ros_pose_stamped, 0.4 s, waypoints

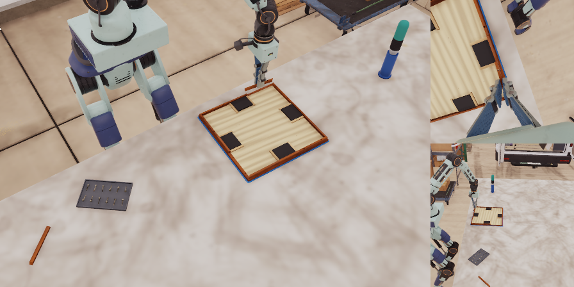R 357 365 61, 0 -1 -100, -99 13 0, 5. Base. Camera 1208 -375 1099, -53 34 -78, 56 83 -1
pose: {position: {x: 0.3572, y: 0.3653, z: 0.0612}, orientation: {x: 0.659, y: -0.752, z: 0.003, w: 0.002}}
gripper: {position: 0.0050}
base: {forward: 0.0000, left: 0.0000, turn_left: 0.000}

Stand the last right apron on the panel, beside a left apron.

pose: {position: {x: 0.3505, y: 0.3770, z: 0.0452}, orientation: {x: 0.685, y: -0.729, z: -0.001, w: 0.003}}
gripper: {position: 0.0000}
base: {forward: 0.0000, left: -0.0001, turn_left: 0.000}
